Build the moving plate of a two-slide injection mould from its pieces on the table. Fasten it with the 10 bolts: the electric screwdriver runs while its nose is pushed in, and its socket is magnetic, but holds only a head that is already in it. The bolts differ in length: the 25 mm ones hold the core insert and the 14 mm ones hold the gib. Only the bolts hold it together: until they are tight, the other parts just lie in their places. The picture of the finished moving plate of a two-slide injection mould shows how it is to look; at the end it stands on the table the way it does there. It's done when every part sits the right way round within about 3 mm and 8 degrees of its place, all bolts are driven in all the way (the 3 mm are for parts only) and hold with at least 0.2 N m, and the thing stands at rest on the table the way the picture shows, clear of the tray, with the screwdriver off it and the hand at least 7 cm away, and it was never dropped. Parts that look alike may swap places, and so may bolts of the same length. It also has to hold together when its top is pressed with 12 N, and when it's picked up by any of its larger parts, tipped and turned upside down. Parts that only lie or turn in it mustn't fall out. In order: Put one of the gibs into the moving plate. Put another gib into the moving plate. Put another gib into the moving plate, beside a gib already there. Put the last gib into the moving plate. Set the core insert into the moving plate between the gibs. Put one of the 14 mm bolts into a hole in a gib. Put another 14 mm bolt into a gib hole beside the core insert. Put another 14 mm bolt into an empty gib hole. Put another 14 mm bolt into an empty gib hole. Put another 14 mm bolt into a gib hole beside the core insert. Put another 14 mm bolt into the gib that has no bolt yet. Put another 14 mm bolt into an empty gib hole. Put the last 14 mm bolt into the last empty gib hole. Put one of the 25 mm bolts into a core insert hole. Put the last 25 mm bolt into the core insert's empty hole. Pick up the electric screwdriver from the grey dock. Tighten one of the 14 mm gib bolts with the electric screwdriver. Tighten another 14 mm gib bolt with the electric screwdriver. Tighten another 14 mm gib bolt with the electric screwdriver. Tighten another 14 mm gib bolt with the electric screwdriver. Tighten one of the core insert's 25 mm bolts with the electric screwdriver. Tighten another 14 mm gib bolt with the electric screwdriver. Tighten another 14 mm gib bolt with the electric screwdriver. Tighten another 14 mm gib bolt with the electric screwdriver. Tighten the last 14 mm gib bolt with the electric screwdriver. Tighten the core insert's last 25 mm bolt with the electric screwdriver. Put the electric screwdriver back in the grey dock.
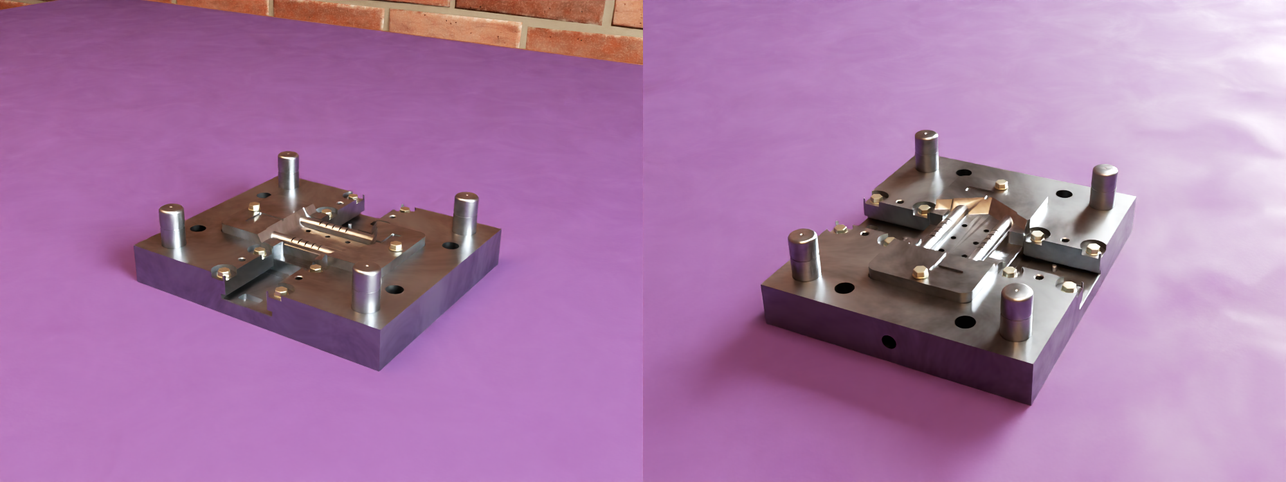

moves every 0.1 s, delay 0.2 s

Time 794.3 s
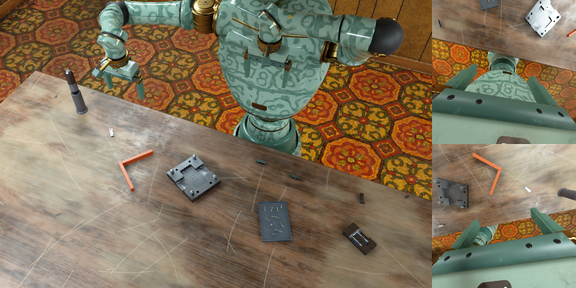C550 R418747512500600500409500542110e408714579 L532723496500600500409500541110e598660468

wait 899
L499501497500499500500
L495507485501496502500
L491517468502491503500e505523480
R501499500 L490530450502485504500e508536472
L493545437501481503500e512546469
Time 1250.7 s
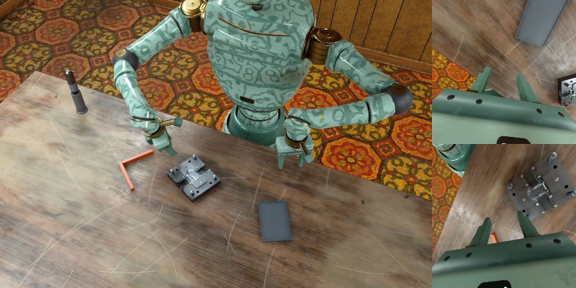C550 R451790489528594522527514405056e414741544 L556788463500600500401500489055e626722475

R461481529506531510500
R461481528505531510500
R461482528504532510500
R462482529504532509500
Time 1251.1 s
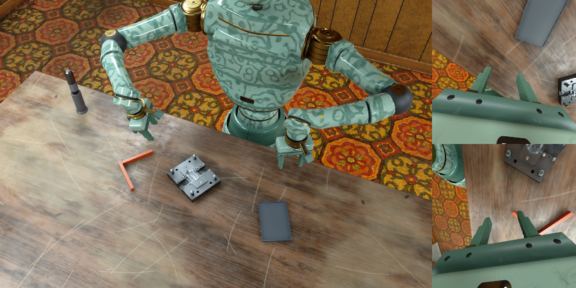C550 R434783501522596517480522405056e404732559 L556788462500600500401500489055e626722475

R461482529503532508500
R460481528503532508500
R461481528503532508500
R461481528502532508500
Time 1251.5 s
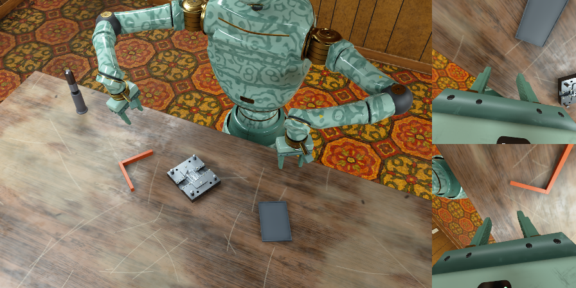C550 R418775513517598512437520425056e398724576 L556788463500600500401500489055e626722475

R461482528501532508500
R461482528501532507500
R461482528501532506500
R460482528500532506500
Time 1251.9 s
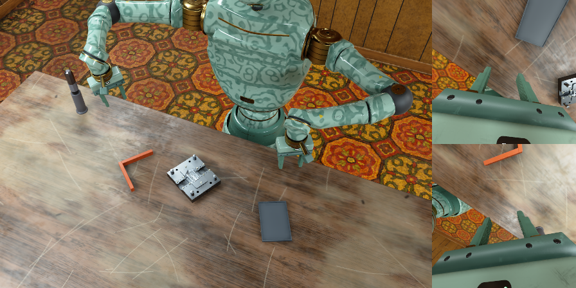C550 R401767525510599507408512463056e397720590 L556788463500600500401500489055e626722475

R461482528499532506500
R462482528499532506500
R462483527499530505500
R463486526499525504500
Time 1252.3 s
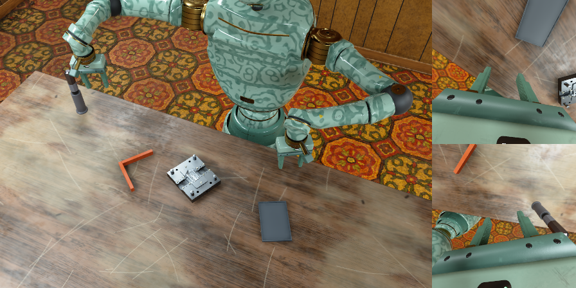C550 R383759538504600502401504515056e398720605 L556788463500600500401500489055e626722475

R467492524499516503500
R469498523499509502500
R471502522
R472503521
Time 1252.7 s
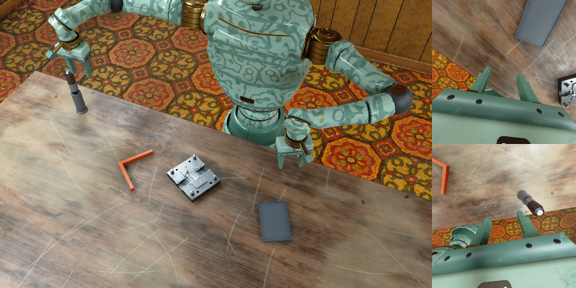C550 R370755548501600500408501540056e399720609 L556788463500600500401500489055e626722475

R473503520
R475503519
R481503515
R488502510
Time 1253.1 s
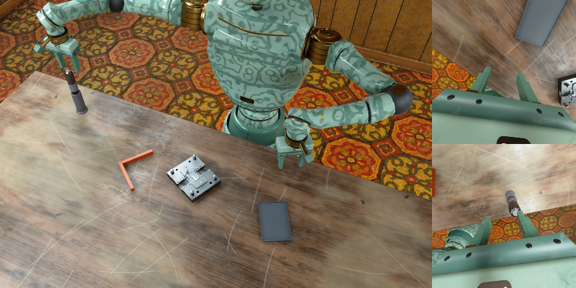C550 R357757557501600500409501542056e399721611 L556788463500600500401500489055e626722475

R495501505
hold
R500499500
R500499500
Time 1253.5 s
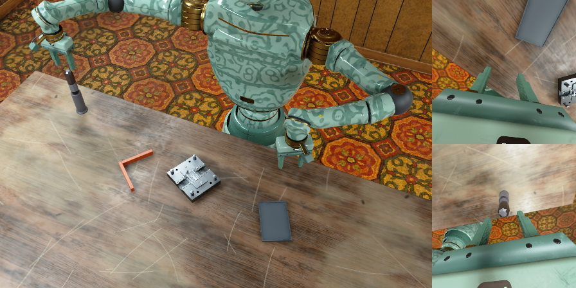C550 R354758560500600500409501541056e399722612 L556788463500600500401500489055e626722475

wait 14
R500501500500498500500
R500504500500494500500
R500509500500487500500
R501515500501480500500
R501521500501479500500
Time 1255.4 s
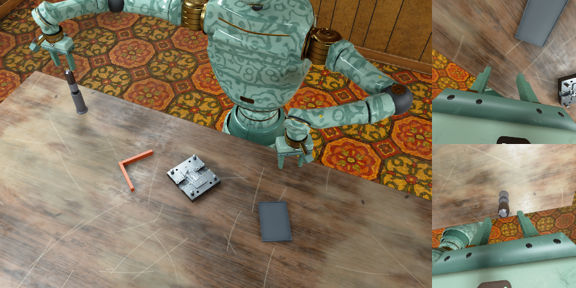C550 R354758560500600500407500538056e399722611 L556788463500600500401500489055e626722475

R501526500500483500500
R500529501500490500500
R500531501
R500529501499499501500
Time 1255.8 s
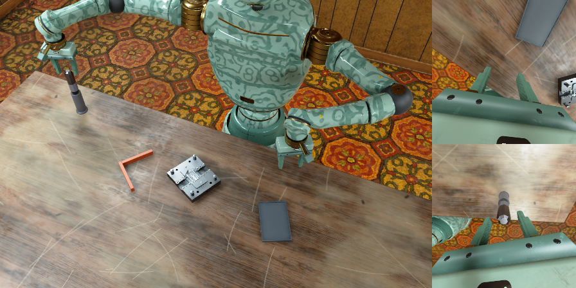C550 R354767559500600501401500512056e400723613 L556788463500600500401500489055e626722475

R501524501
R501517501500500500500
R501510500
R500505499 L500500500
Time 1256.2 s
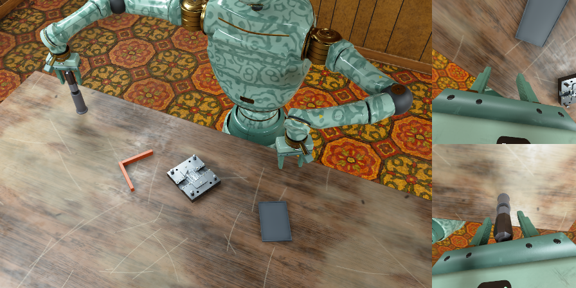C550 R354780560500600501400500508056e400725614 L556788463500600500401500489055e626722475

hold
R500500501500500500460
R500499501500500500460
R500499501500500500460
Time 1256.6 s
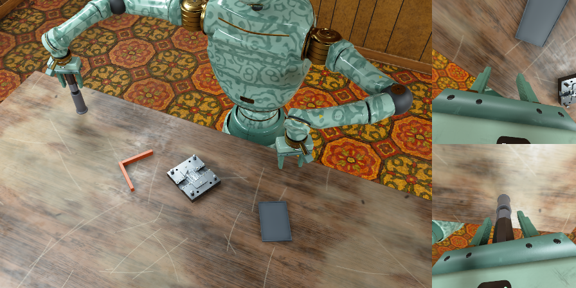C550 R354782559500600501400500508056e400725614 L556788462500600500401500489055e626722475

R500500501500500500490
R500500500500500500490
R500500500500500501490
hold
hold
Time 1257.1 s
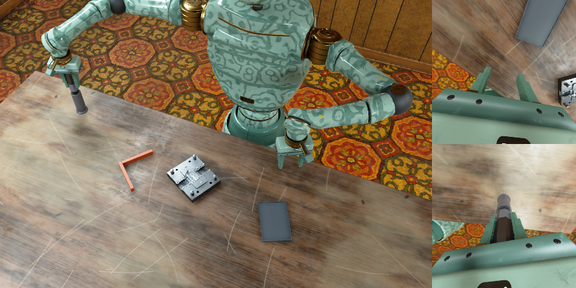C550 R354782559500600501400500507029e400725614 L556788463500600500401500489055e626722475

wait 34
R500497501
R499493501
R499485501
R500476500
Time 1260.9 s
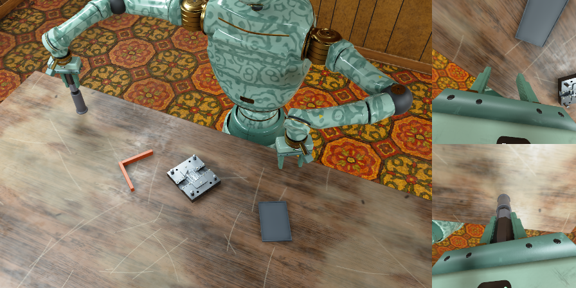C550 R354782559500600501400500507029e400725614 L556788462500600500401500489055e626722475

R501469500
R501465500
R501461499
R501458498
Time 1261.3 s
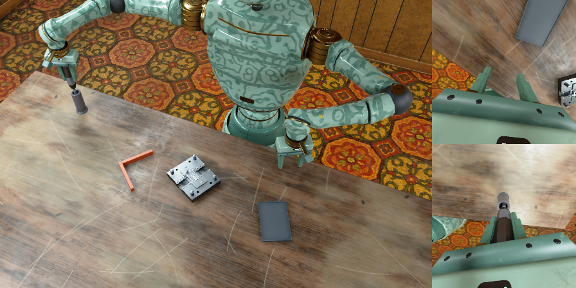C550 R354772560499600501400499507029e400724614 L556788462500600500401500489055e626722475

R506462494
R514470488
R524482480
R533492473e499494495
